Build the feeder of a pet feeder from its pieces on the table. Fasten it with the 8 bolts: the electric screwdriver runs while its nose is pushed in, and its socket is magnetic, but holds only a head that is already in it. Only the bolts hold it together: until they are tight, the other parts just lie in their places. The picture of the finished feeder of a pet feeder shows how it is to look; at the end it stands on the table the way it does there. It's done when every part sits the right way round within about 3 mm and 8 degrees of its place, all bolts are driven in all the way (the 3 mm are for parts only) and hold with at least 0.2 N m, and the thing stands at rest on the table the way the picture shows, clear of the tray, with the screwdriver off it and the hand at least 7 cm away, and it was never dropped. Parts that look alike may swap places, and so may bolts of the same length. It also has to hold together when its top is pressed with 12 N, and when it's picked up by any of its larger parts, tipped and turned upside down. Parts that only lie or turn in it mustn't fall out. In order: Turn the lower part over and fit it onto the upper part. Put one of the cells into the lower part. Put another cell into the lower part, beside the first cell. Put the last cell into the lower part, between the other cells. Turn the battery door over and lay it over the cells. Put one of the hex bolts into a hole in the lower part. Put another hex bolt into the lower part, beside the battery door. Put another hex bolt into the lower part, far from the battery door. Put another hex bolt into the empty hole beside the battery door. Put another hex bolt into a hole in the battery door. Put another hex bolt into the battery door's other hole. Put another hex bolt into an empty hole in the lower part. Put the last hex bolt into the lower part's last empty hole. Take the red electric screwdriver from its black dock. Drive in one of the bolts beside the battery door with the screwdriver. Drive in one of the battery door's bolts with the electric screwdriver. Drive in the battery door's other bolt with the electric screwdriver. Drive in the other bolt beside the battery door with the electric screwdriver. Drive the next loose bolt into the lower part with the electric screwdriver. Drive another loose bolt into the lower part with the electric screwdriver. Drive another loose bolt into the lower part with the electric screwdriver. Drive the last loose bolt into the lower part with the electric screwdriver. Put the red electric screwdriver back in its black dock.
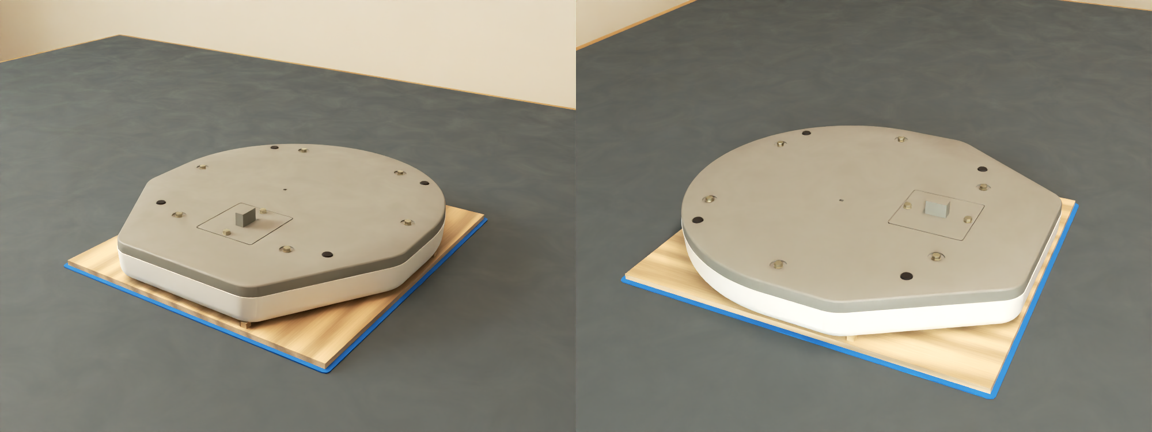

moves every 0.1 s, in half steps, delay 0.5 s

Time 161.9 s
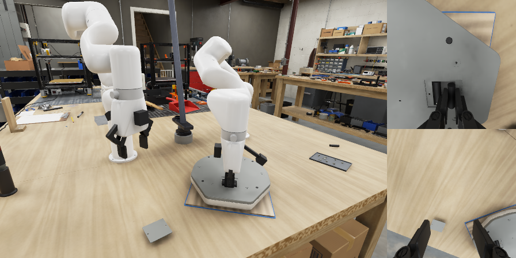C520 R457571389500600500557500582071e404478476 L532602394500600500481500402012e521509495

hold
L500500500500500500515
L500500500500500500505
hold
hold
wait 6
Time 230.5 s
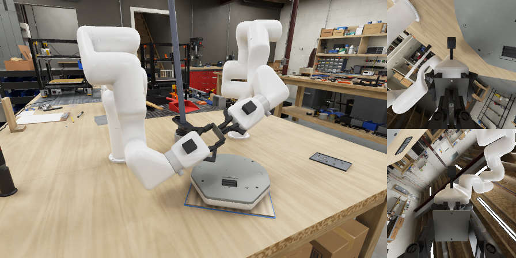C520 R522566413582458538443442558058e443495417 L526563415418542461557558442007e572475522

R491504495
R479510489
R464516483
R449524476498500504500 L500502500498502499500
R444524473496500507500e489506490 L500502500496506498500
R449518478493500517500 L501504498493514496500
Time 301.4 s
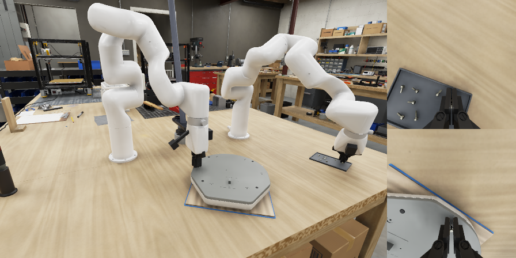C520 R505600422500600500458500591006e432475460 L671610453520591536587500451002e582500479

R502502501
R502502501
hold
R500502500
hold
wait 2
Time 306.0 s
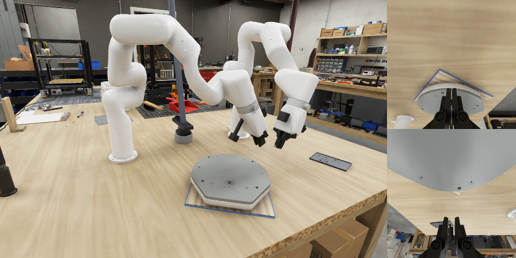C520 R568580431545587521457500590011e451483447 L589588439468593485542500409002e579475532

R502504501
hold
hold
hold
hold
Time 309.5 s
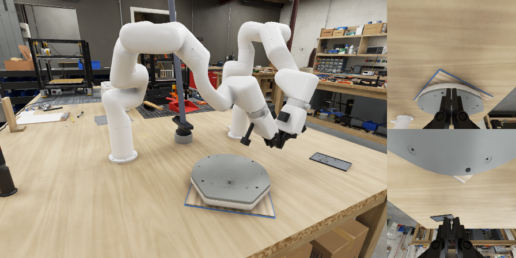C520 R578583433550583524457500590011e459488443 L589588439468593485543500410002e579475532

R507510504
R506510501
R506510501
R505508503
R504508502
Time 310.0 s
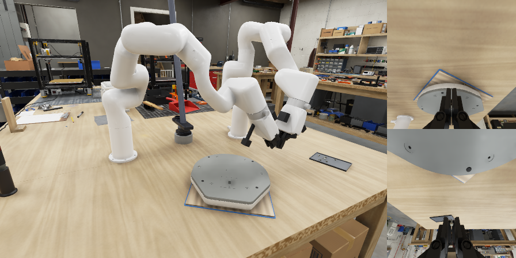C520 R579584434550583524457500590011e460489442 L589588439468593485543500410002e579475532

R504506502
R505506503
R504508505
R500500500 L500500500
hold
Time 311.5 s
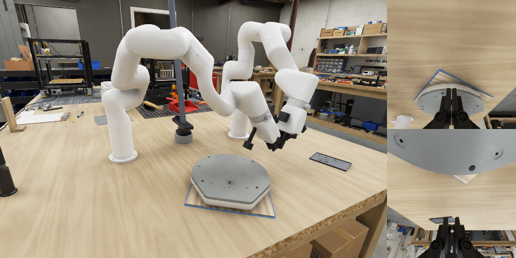C520 R582587435550583524457500590011e462491442 L590588439468593485543500410002e579475532

hold
hold
hold
hold
hold
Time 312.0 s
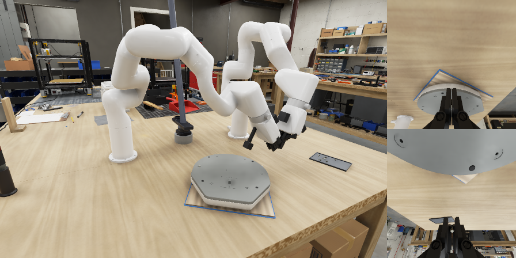C520 R582587435550583524457500590011e462491442 L590588439468593485543500410002e579475532

hold
hold
hold
hold
hold
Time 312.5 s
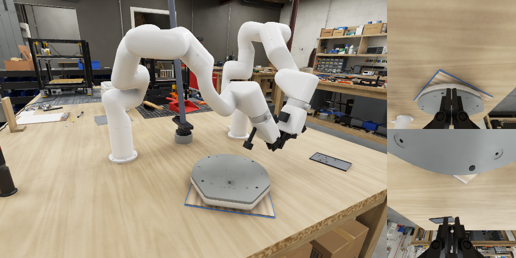C520 R582587435550583524457500590011e462491442 L590588439468593485543500410002e579475532

hold
hold
hold
hold
hold
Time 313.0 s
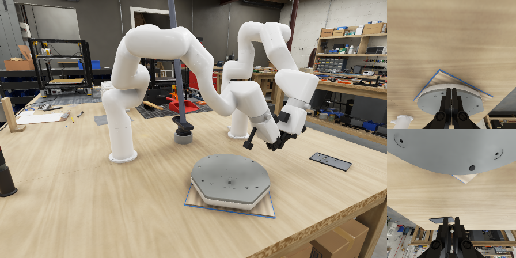C520 R582587435550583524457500590011e462491442 L590588439468593485543500410002e579475532

hold
R499500502500500500495
hold
hold
hold
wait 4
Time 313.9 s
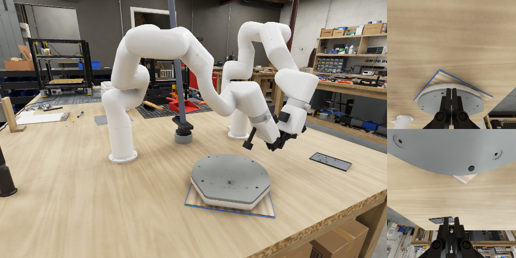C520 R581587435550583524457500590006e462491442 L590588439468593485543500410002e579475532

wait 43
L500500500500500500514
L500500500500500500503
hold
R498498499 L502500501
R493496496 L510500503501498498500
R484492492499500502500 L520500508504496497500
R470492484497500505500 L534502513507492495500
R451492472495500509500 L549506514512488490500
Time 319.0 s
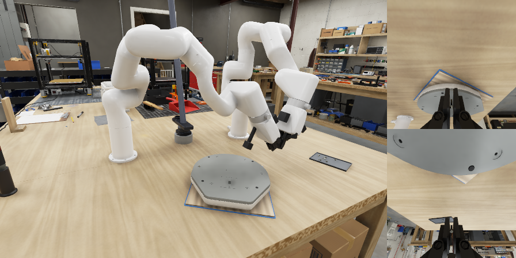C520 R581587435550583524457500590006e462491442 L590588439468593485543500410009e579475532

R433502460494500515500 L557510516516484486509
R422510450492500519500 L563514517518480482500
R412516447491500522500 L568516517522478480500
R409518445491500522500 L568516517522478480500
R409516445491500522500 L567518519522478480500
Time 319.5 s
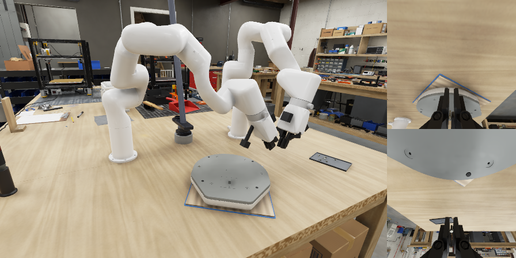C520 R577586433548585523457500590006e460489443 L595588441471595487546502411008e579475532

R410516448491500522500 L567516519522476480500
R408516443489500521500 L566514517522476480500
R410516444491500522500 L564512516522478480500
R411518442490500524500 L565514518524478481500
R414516441490500524500 L565510518522476480500
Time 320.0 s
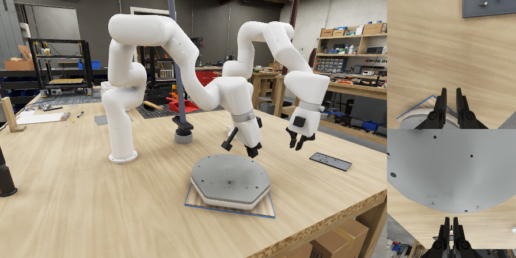C520 R555589419533593516458500591006e452483446 L612592445488599500563508423017e578475526

R417518447491500522500 L565506518522476480500
R422516450490500519500 L563504517521478482500
R435516461493500517500 L566506517521478482500e493528435
R457510475496500512500 L569514516522478480500
R476504485496500507500 L561522514522480480500
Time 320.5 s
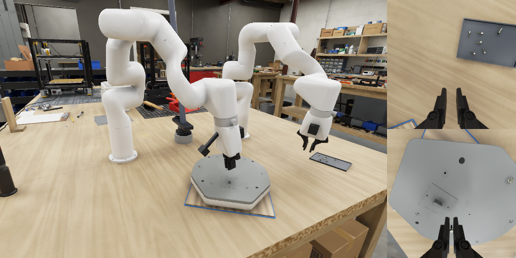C520 R532593405515599507458500591006e445480447 L629596450503598519579510440017e577477513

L553524514520480483500
L545522513516484486500
L529518506512490490500
L516510504505494494500
R500500500 L509504500
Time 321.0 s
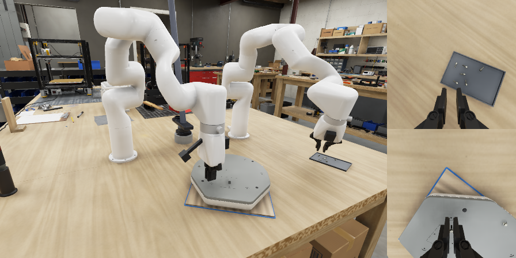C520 R516596394501600501458500591006e443480447 L646598454513591539591505459017e576484498

hold
hold
hold
hold
hold
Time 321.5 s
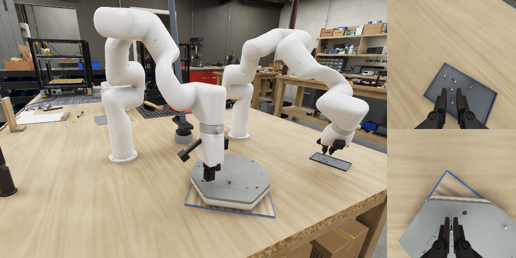C520 R515596394500600500458500591006e443479447 L655602457516585550595500469017e577493485

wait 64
R500502500 L500502500500500500492
R500506500 L498508499
R497510501 L498516499
R496512500 L498524499
R496510498 L502524501
R499508497 L503522499
R501506498 L502516501
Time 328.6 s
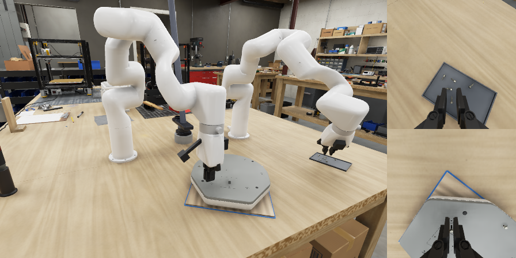C520 R515597394500600500458500591006e443479447 L655603457517585550595500469017e577493485

L500514500
R502500501 L501508498
hold
R502500501 L501502498
L500504500
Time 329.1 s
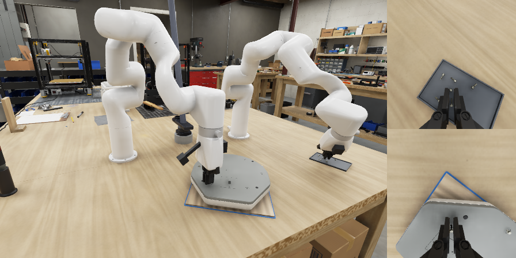C520 R514599394500600500458500591006e444480446 L655608457516585551595500469008e578495483

L500504500
L500502500
L500502500
R500502500 L502504501
L502504501500500500495
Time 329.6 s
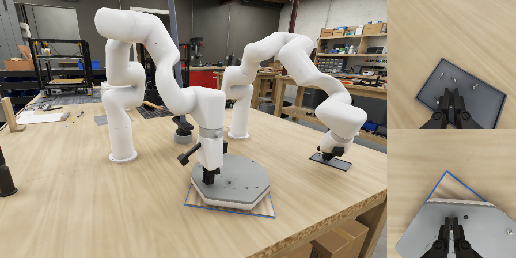C520 R515600394500600500458500591006e444480446 L655610456517585550595500469008e578496481

R499502502
hold
L499504502
hold
hold
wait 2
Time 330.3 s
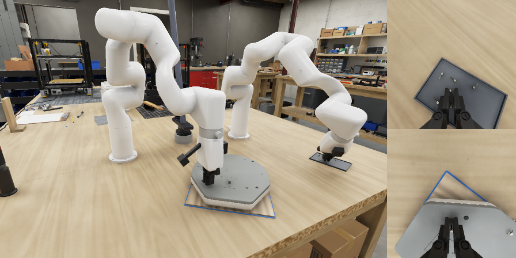C520 R515600394500600500458500591006e444480446 L655610456516585550595500469004e579497481

hold
R502502501
hold
R502502501
R500502500
R500504500
hold
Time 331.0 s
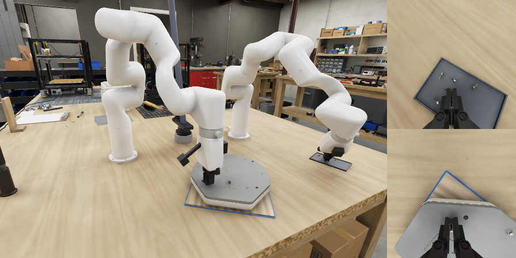C520 R515600394500600500458500591006e444480446 L655610456517585550595500469002e579497481

hold
hold
hold
hold
hold
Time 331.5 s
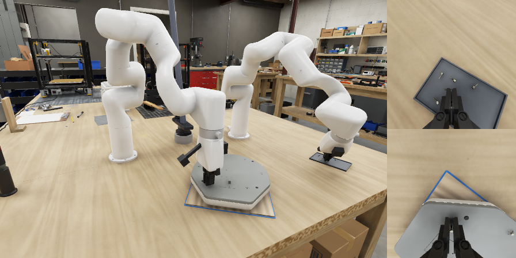C520 R515600394500600500458500591006e445480446 L655610456517585550595500469002e578496481

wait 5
R501500498 L499502502
L499496502
R499502497 L499484502
R498504499 L495468497499502502500
L485458494495506504500
R501504498 L467454490491512509500
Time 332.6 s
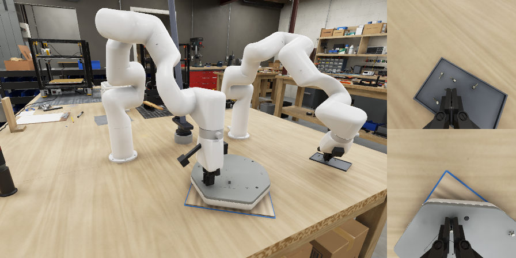C520 R515601394500600500458500591006e445480446 L655610456517585550595500469002e578496481

R501502498500500500505 L452454488487516511500
L439460484484520514500
L433472485483522516500
R499494502 L431486484483524516500
R499486502 L430494479483524516500
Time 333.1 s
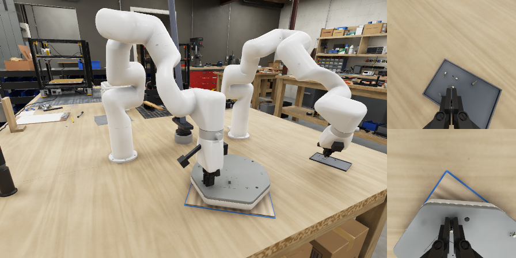C520 R515601394500600500458500591006e445481445 L653604456516586548594501466002e577493485

R506474505501500498500 L432498480482524518500
R519468512503500495500 L434496479482522518500
R540464523505500491500 L432496483483522516500
R557468534507500486500 L427492480482524518500
R573472545508500481500 L429488481482524518500
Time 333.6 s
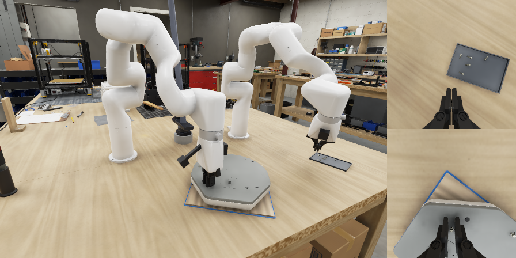C520 R515600394500600500458500591011e445481445 L636596452512594532585506448002e575481502

R579476548508500480500 L431484482482524518500
R585480554511500479500 L428484482480524517500
R588478553511500479500 L430484483480522517500
R583480548508500480500 L432484483482522518500
R583478553509500478500 L435482482482522518500
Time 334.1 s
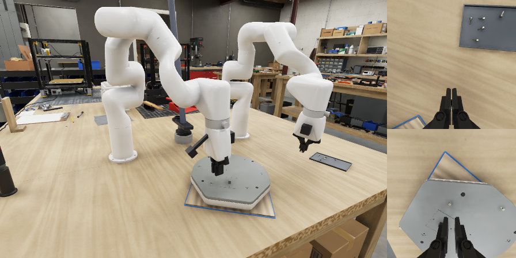C520 R524592400508600504457500591011e443479448 L618595446503599514571508430002e576477515

R583478553509500478500 L440482482484522514500
R582480550511500479500 L448484486486518513500
R585478554511500479500 L463486489490512511500
R579478548509500478500 L477494497495508506500
R575482546508500480500 L489498499
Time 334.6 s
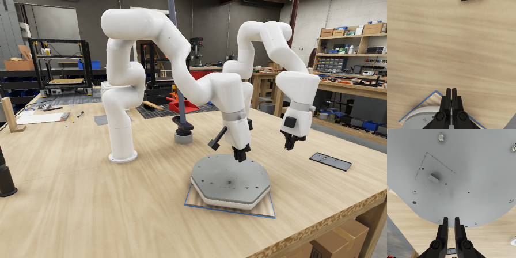C520 R546587413526596512457500591011e446480448 L600590441489599498553504416002e577475527

R569490541508500481500
R558500532505500487500
R538508522502500492500 L500500500
R522514514
R512512507501500498500
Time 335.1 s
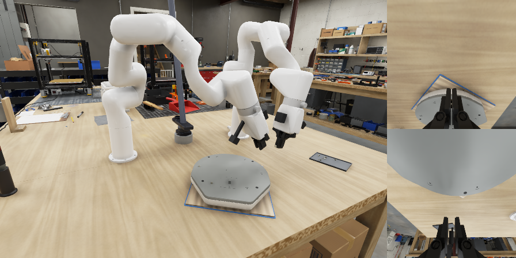C520 R567581427543588521457500590011e452483447 L590587439480598491542500409002e578475532

R504506500
hold
R500500500
hold
hold
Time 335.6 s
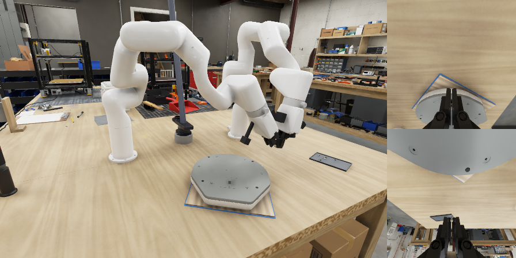C520 R578582433550583524457500590011e459487444 L589587439480598491542500409002e578475532

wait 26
R502502501
R503506504
R504510505
R504510505
R504510505
R506510505
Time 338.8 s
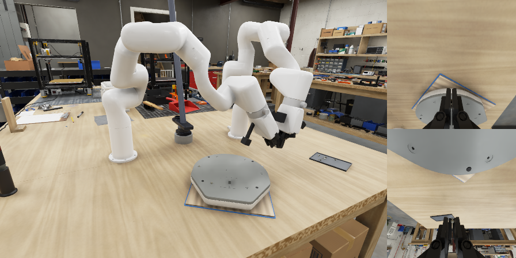C520 R579583433550583524457500590011e459488444 L590587439480598491542500409002e578475532

R507512504
R506510501
R504510500
R505508503
R504506505
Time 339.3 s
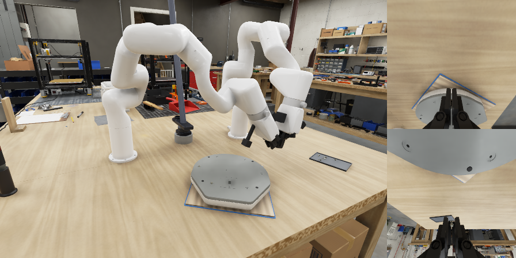C520 R580585434550583524457500590011e461489444 L590587439480598491542500409002e578475532

R504504502
R504506500
R500500500 L500500500
hold
hold
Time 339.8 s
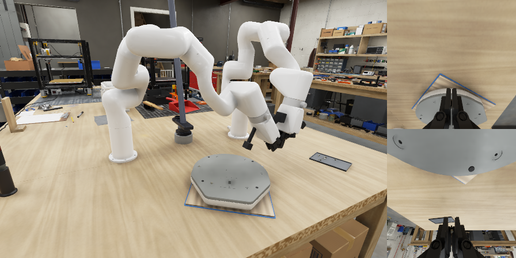C520 R581588435550583524457500590011e463490443 L590587439480598491542500409002e578475532

hold
hold
hold
hold
hold
